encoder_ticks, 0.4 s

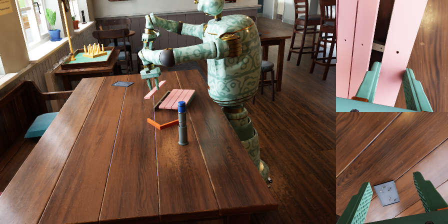R joints 99 61 -70 108 129 -124 118, 513 -321 271, 21 0 -98, 49 87 10, 62. L joints 95 5 -94 77 128 -110 -4, 487 -9 108, -15 6 -99, 92 -35 -16, 34. Torso joints 260. Base. Camera 484 1726 683, -4 -92 -39, -100 7 -6
3179,2744,1254,3277,3521,638,3395,62,3134,2107,976,2920,3507,799,2003,34,260,0,0,2048

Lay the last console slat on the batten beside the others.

3179,2744,1254,3277,3521,638,3395,62,3111,2106,974,2914,3476,817,1991,24,260,0,0,2048
